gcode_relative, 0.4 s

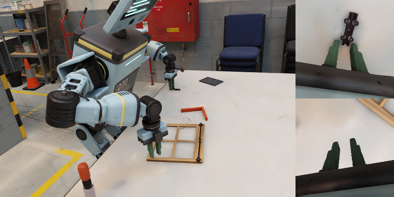R 380 -320 111, 0 0 -100, 55 83 0, 23. L 143 527 16, 0 0 -100, -7 -100 0, 24. Base. Camera 775 -1096 755, -41 81 -42, 91 41 -11

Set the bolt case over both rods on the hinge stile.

T2 G91 G1 X0.1 Y0.9 Z-3.4
